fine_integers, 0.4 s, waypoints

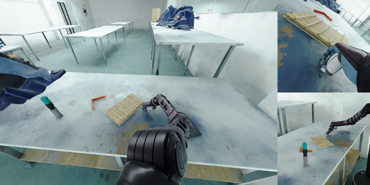R 204 -596 -3, 7 22 -97, 96 -28 0, 0, tips 15 33 90, 17 44 91, 6 37 58, -8 34 51, -18 34 46. Base. Head -70 39. Camera 78 -84 640, 26 -73 -63, -94 -33 0
20431,-59585,-332,-23974,-17908,-2805,0,1474,3285,8960,1650,4385,9122,559,3687,5779,-798,3446,5132,-1812,3394,4633,0,0,0,-12297,6817

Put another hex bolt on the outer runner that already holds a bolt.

20453,-59649,-44,-23970,-17909,-2805,56,1481,3436,8907,1551,4283,9123,557,3682,5803,-798,3491,5109,-1801,3397,4622,0,1,-1,-12284,6820
